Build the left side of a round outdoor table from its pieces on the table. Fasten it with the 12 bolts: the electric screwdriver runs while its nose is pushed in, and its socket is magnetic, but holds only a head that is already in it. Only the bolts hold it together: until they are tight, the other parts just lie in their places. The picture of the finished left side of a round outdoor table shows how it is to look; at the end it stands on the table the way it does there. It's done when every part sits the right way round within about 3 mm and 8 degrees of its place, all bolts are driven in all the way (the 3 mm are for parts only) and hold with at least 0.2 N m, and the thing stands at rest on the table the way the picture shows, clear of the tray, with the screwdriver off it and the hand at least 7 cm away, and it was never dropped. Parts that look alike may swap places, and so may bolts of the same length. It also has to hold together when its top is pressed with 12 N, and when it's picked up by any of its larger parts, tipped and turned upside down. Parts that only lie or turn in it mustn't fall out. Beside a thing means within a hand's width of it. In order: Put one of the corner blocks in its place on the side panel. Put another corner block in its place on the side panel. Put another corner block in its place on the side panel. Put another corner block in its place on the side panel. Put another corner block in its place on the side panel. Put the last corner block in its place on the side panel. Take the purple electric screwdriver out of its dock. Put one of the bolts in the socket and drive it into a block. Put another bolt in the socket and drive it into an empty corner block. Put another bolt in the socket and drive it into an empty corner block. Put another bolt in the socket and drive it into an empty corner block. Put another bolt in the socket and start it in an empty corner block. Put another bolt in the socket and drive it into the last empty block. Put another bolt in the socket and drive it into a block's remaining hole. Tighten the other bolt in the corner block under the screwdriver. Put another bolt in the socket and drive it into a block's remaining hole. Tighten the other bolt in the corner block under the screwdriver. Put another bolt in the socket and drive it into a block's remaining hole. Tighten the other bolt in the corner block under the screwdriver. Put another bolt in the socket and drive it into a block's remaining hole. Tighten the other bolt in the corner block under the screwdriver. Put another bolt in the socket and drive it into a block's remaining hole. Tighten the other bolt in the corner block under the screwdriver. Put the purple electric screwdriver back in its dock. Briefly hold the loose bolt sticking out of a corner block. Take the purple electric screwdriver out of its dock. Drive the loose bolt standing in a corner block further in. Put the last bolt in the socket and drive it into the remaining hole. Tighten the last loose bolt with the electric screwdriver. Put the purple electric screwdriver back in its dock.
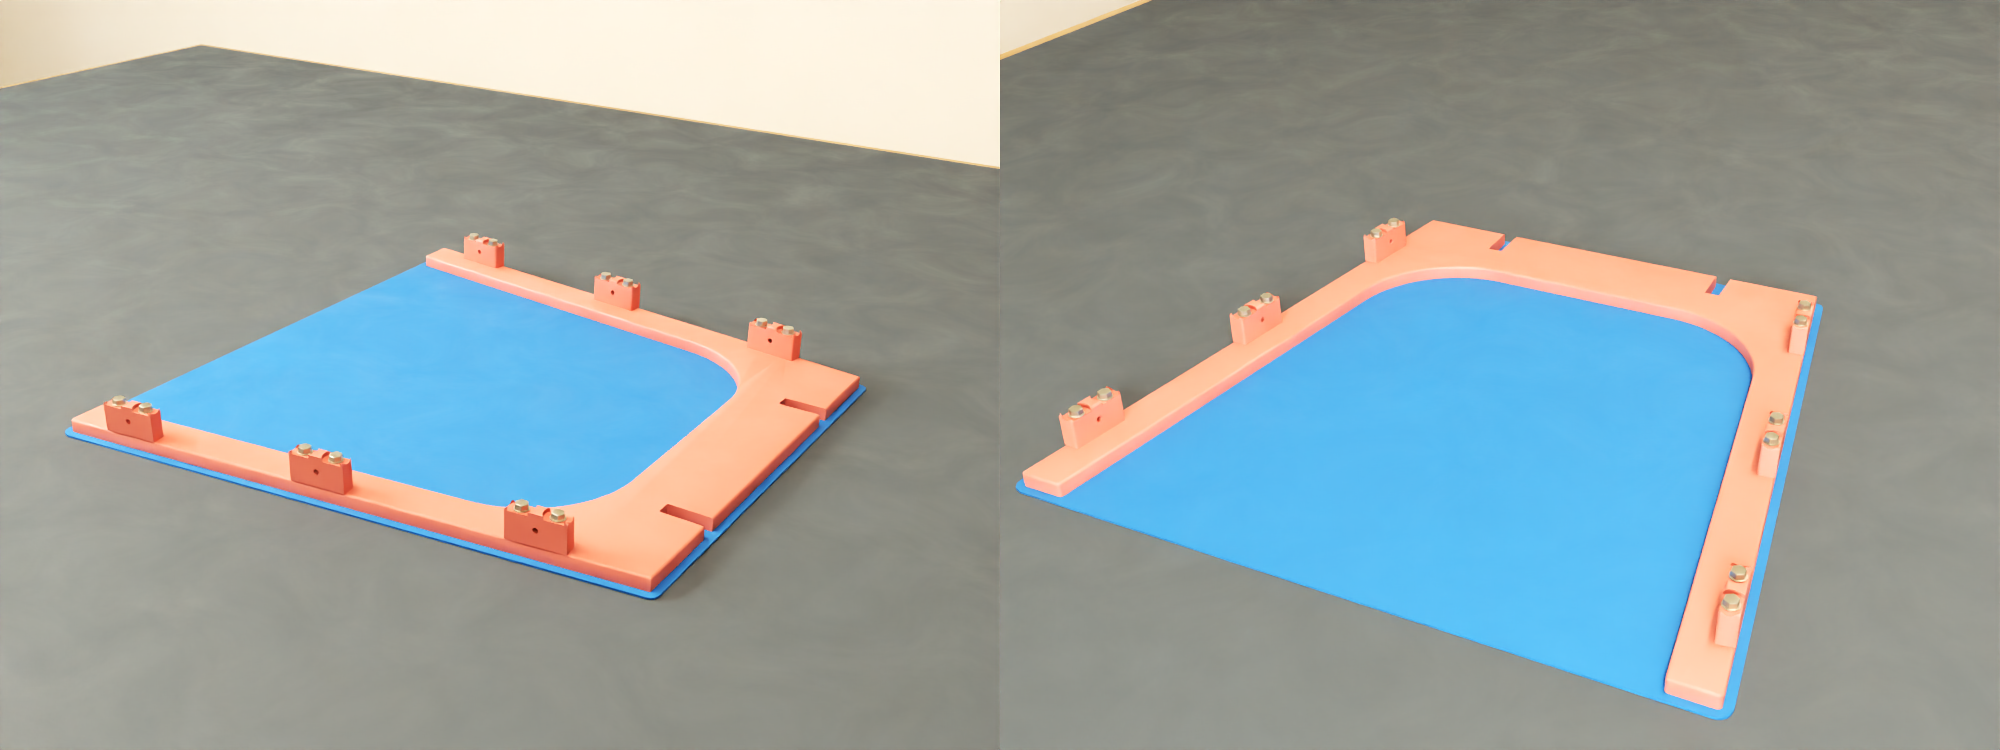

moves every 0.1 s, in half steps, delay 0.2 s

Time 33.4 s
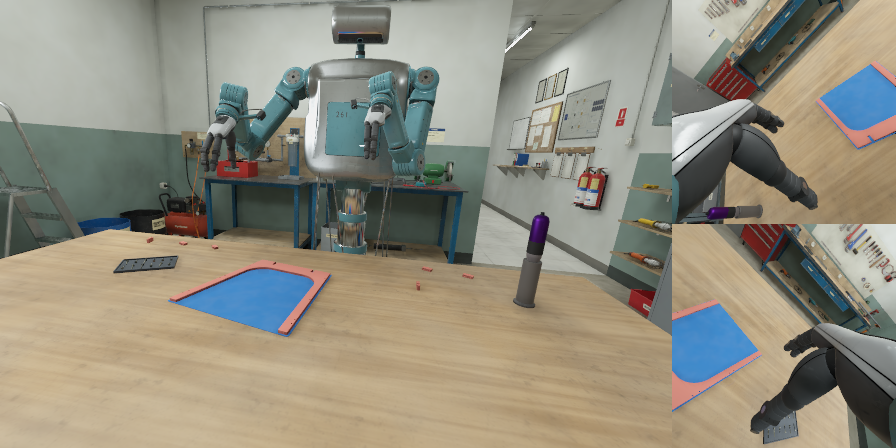C513 R422514461500600500482500402096t515488623i521606624m504606625e416499548 L524502463500600500518500598096t515512623i521394624m504394625e564508518

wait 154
B500499500
B502492500
B506480500
B508474500
B506479500
B502491500
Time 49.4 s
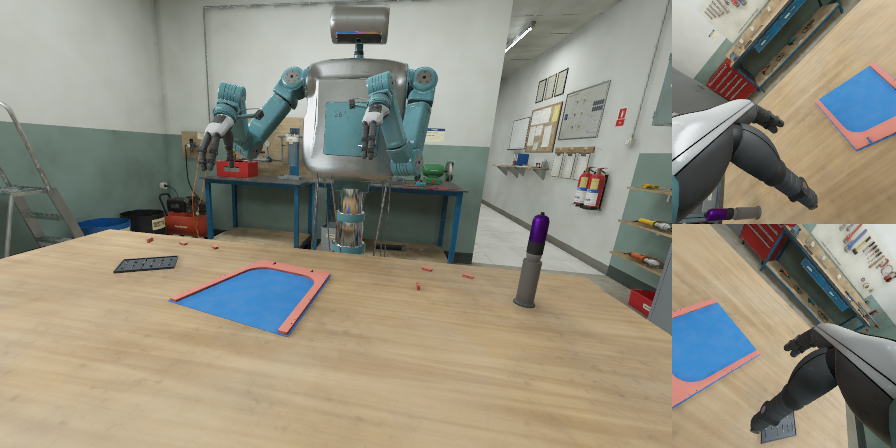C513 R417513460500600500482500402096t515488623i521606624m504606625e409499547 L519501463500600500518500598096t515512623i521394624m504394625e556508517

B500499500
B500500500
B500498500
B501497500
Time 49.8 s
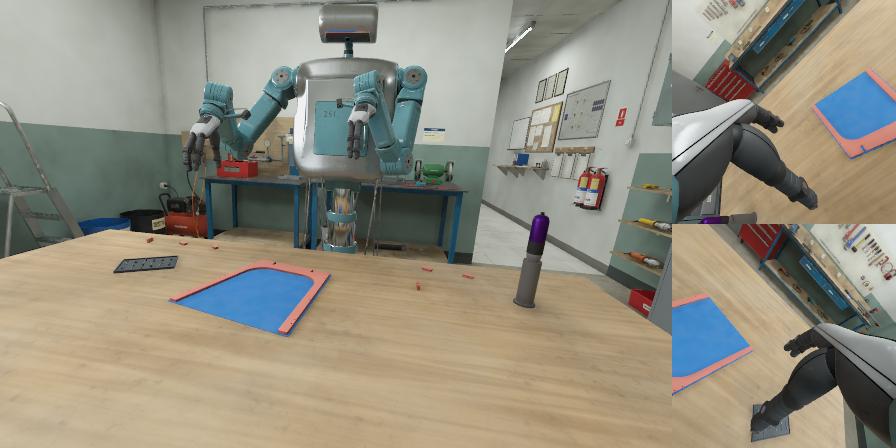C513 R413513460500600500482500402096t515488623i521606624m504606625e406499547 L515501463500600500518500598096t515512623i521394624m504394625e553508517

B502496500
B502494500
B501493500
B502493500
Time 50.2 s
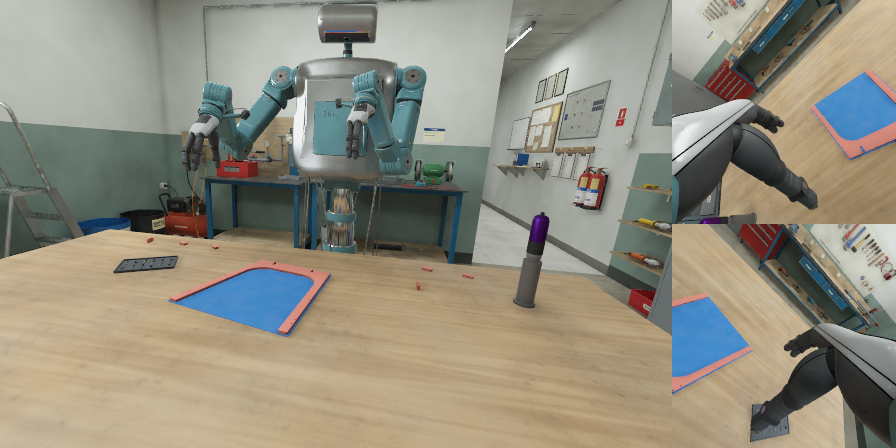C513 R411514460500600500482500402096t515488623i521606624m504606625e404499547 L512502462500600500518500598096t515512623i521394624m504394625e551508517

B502493500
B502492500
B502491500
B503491500
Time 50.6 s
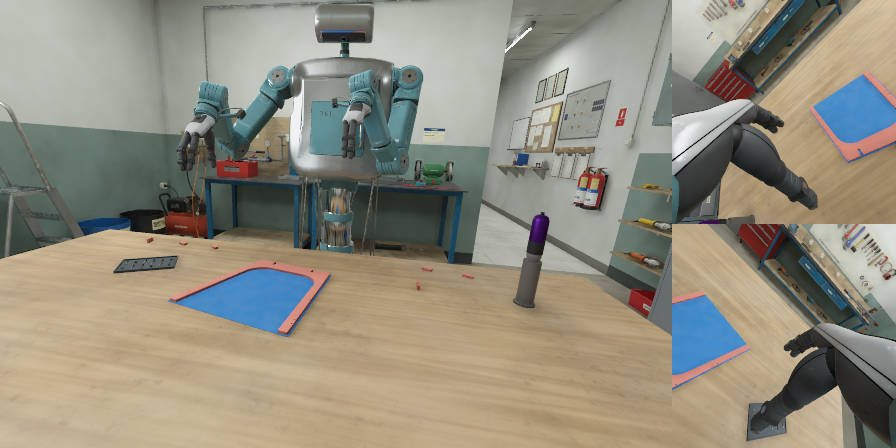C513 R407514459500600500482500402096t515488623i521606624m504606625e401499547 L509502462500600500518500598096t515512623i521394624m504394625e548508517

B503490500
B503490500
B503490500
B503490500
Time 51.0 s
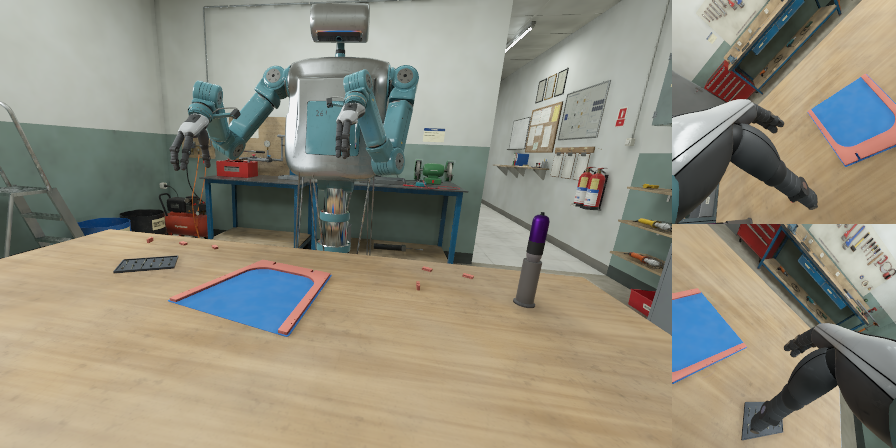C513 R403514459500600500482500402096t515488623i521606624m504606625e396499546 L504502461500600500518500598096t515512623i521394624m504394625e543508516

B502490500
B502491500
B503491500
B503491500
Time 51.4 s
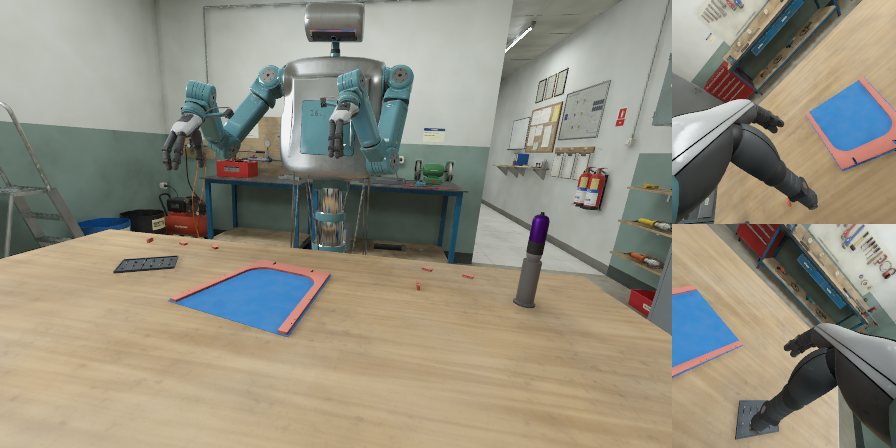C513 R398514459500600500482500402096t515488623i521606624m504606625e392499546 L500502461500600500518500598096t515512623i521394624m504394625e539508516

B502491500
B502491500
B502492500
B502493500
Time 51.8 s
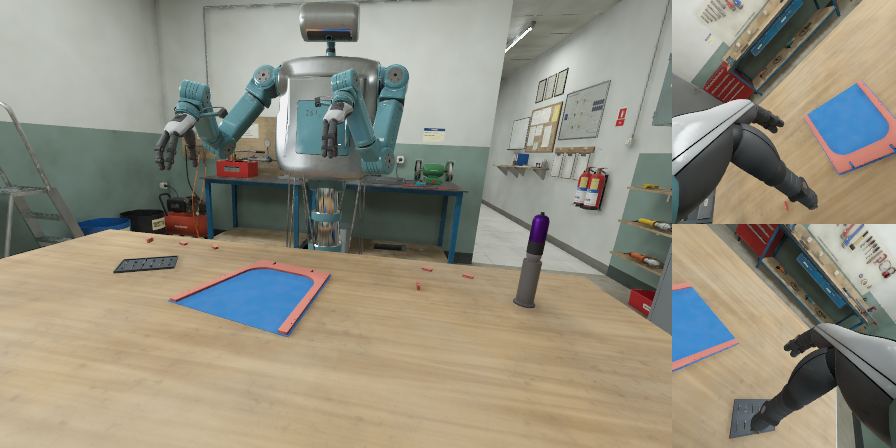C513 R394514458500600500482500402096t515488623i521606624m504606625e388499545 L496502461500600500518500598096t515512623i521394624m504394625e535508516

B502494500
B502495500
B501496500
B501496500
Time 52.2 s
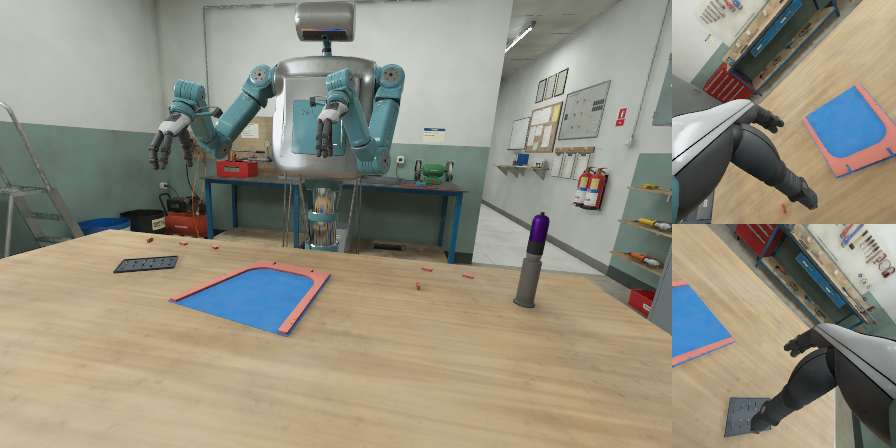C513 R391514458500600500482500402096t515488623i521606624m504606625e385499545 L492502460500600500518500598096t515512623i521394624m504394625e532508515

hold
B501498500
hold
hold
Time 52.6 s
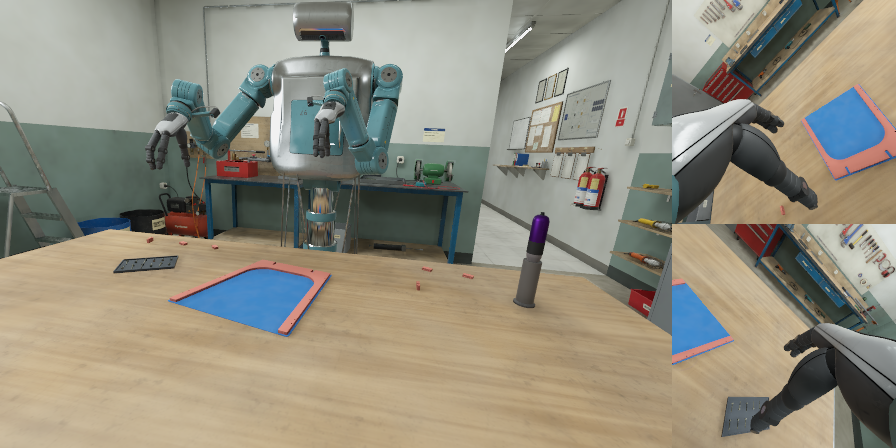C513 R389514458500600500482500402096t515488623i521606624m504606625e383499545 L491502460500600500518500598096t515512623i521394624m504394625e530508515

hold
hold
hold
hold
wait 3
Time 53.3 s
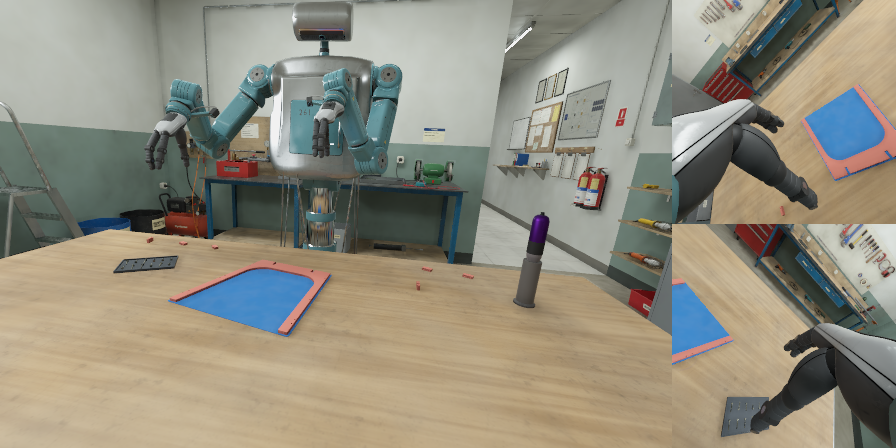C513 R389514458500600500482500402096t515488623i521606624m504606625e383499545 L491502460500600500518500598096t515512623i521394624m504394625e530508515

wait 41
Li498500500m500512501
Li496500500m500543488
Li495500500m501559464
Lm502545454
Li498500500m502521465
Lm501505484
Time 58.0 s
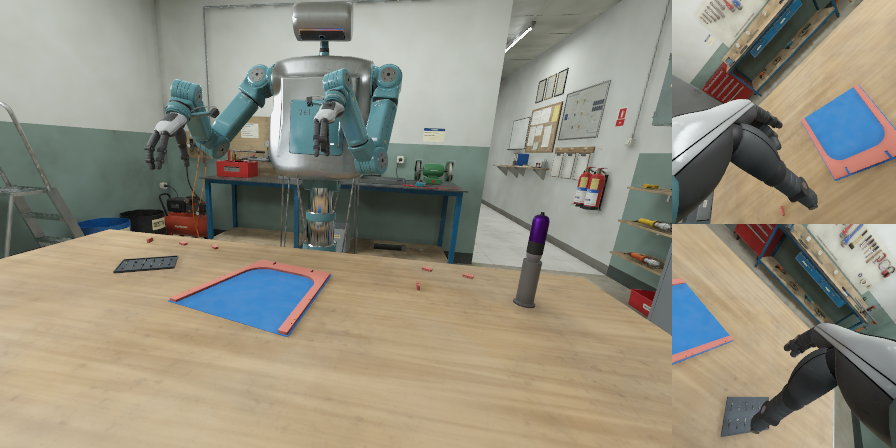C513 R389514458500600500482500402096t515488623i521606624m504606625e383499545 L491502460500600500518500598073t515512623i516395624m505452594e530508515

Lm500502493
Lm500500495
hold
hold
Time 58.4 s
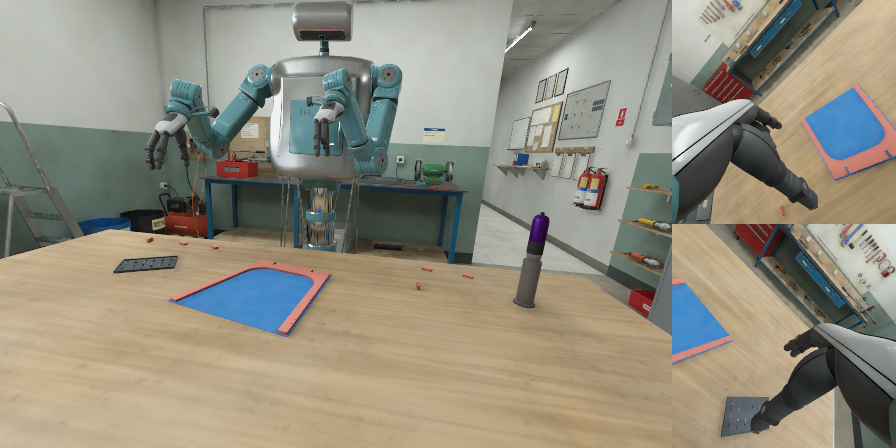C513 R389514458500600500482500402096t515488623i521606624m504606625e383499545 L491502460500600500518500598071t515512623i516395624m506457576e530508515

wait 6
L504504500t500495501i499504501
L512510503499496503500t500490501i499510501e521508508
L525520507497492508500t500488501i500511501e545514517
L539532509494488511500t500489500i500513497e574518529
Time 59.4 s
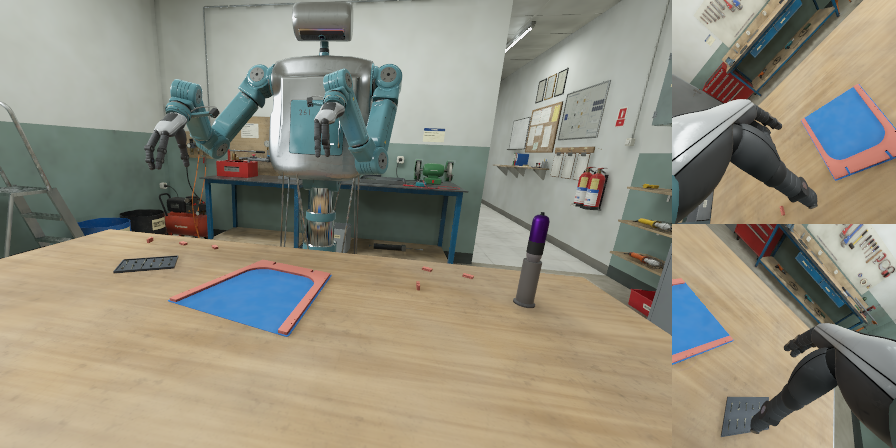C513 R389514458500600500482500402096t515488623i521606624m504606625e383499545 L492502460499600500517501599064t515507624i515399625m506456574e532509516

L556544512494482516500t500489494i500513489e603518544
L566554517492478521500t500488487i501514483e618514568
L573562518491476524500t500488483i501511486
L573564518491476524500t500491487i501510492
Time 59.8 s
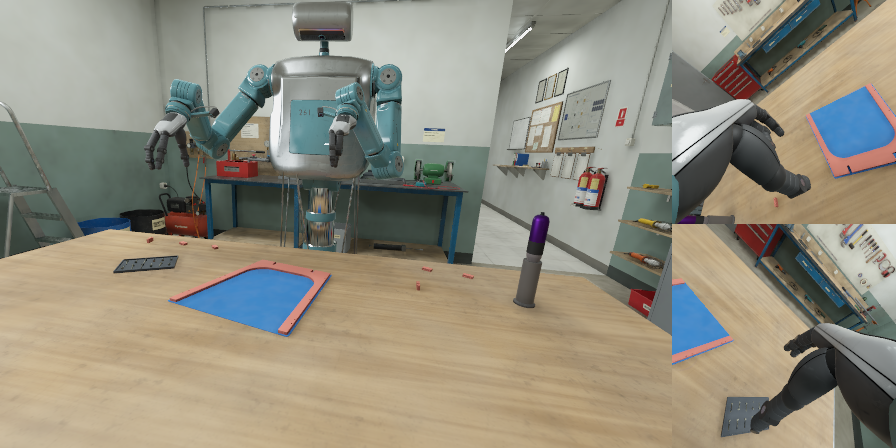C513 R389514458500600500482500402096t515488623i521606624m504606625e383499545 L502511463488599494504506600039t516492619i515419615m506456574e552512525

L575564517490474522500i500503498
L577564516490474522500t500497498i500504500
L577564516490476522500t501495499i500502500
L575564517490476522500t501497499i501504499
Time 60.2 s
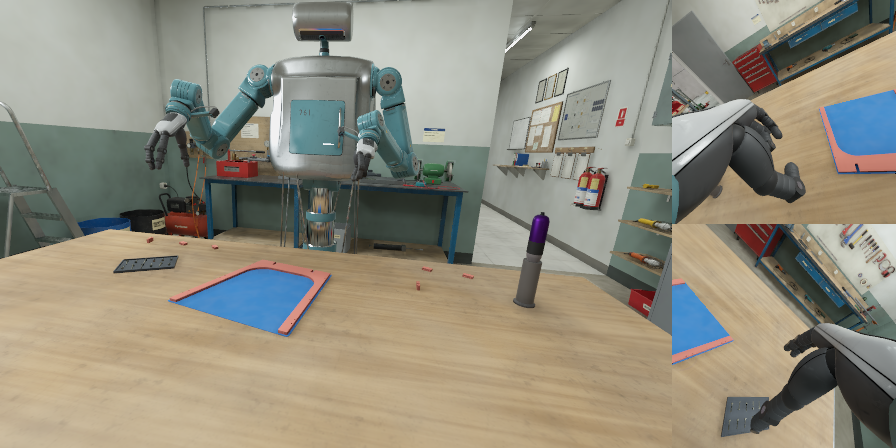C513 R389514458500600500482500402096t515488623i521606624m504606625e383499545 L518525466473595484484512598026t516483607i516426608m506456574e569510551

L573566518490474522500t501491498i501508497m500500497
L573566518490474522500t501488497i502512495
L572568519490474522500t501490498i502509497m500500497
L572568519488474523500t500504502i499494503m500500502
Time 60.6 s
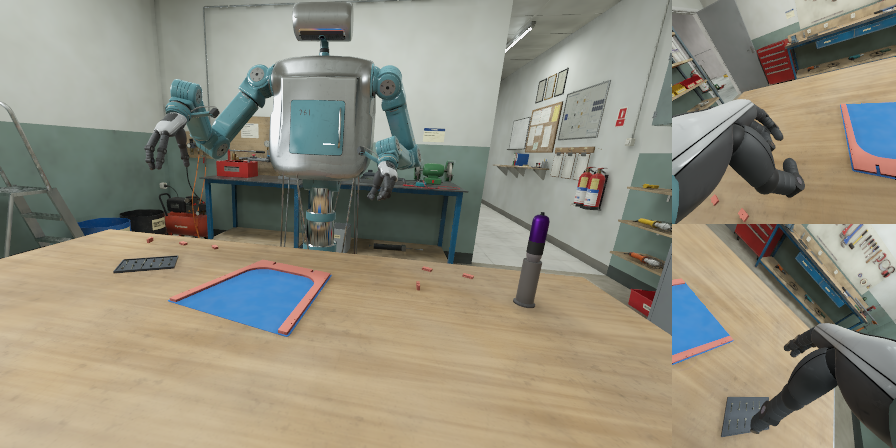C513 R389514458500600500482500402096t515488623i521606624m504606625e383499545 L534539469462588472464514592013t517474605i518435605m506456572e574503572

L572568519488474523500i498490504m500500502
L573570516490474522500m500500502
L575568515490474522500m500500501
L575566517490474522500t500501500m500500501
